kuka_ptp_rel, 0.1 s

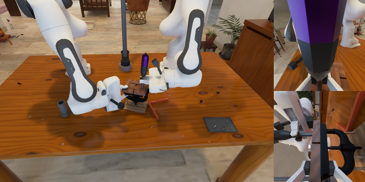R joints 1 38 18 122 79 82 -67, 454 -3 133, -40 92 0, 0 0 -100, 34. L joints 0 15 11 141 90 82 18, 453 83 202, -12 -99 -8, -99 13 -10, 11. Camera 1118 3 669, -78 6 -63, 7 100 1

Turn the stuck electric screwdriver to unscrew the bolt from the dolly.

R: GRIP(0.0)
L: PTP_REL {A1 0.29, A2 -1.16, A3 0.54, A4 1.88, A5 4.40, A6 -1.32, A7 -1.46}
L: GRIP(0.0)
